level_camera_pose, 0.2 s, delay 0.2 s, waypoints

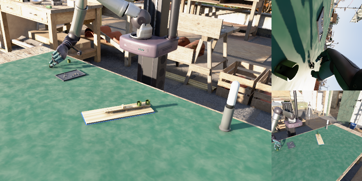R -485 577 1479, -76 57 -31, 37 0 -93, 20, tips 15 22 125, 15 71 126, 6 43 74, -10 40 66, -21 39 59. Base. Camera 604, 2 44 90, 100 -5 0
R379644620424557469537500407020t500500500i500500500m500500500r500500500l500500500 B500500500

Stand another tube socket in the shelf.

R379647620424557470537500407019m500501500
